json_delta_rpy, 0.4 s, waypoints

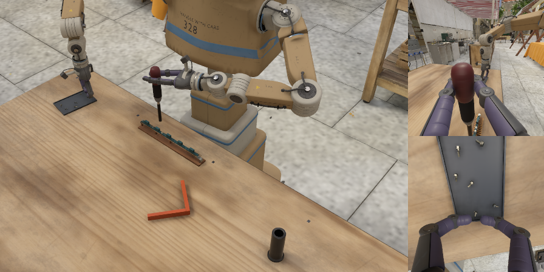R 340 -421 17, 0 0 -100, -44 -90 0, 14, tips 0 -16 130, 0 15 130. L 355 -35 275, 14 -99 -9, -99 -14 2, 12, tips 0 -8 150, 0 -36 157. Base. Camera 1352 844 1178, -61 -42 -67, -56 83 -1

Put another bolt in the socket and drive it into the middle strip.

{"right": {"position": {"x": -1.1, "y": 0.4, "z": -1.9}, "rotation": {"roll": 0.0, "pitch": -0.1, "yaw": 0.0}, "thumb": {"thumb_x": 0.0, "thumb_y": -0.1, "thumb_z": 0.0}, "index": {"index_x": 0.0, "index_y": -0.3, "index_z": 0.0}}, "left": {"position": {"x": 0.1, "y": 0.8, "z": 0.2}, "rotation": {"roll": 0.0, "pitch": -0.1, "yaw": 0.0}, "grip": 0.00, "thumb": {"thumb_x": 7.0, "thumb_y": -48.1, "thumb_z": -39.0}, "index": {"index_x": -8.0, "index_y": 61.1, "index_z": -16.0}}, "base": {"forward": -0.2, "left": -0.7, "turn_left": 0.0}}
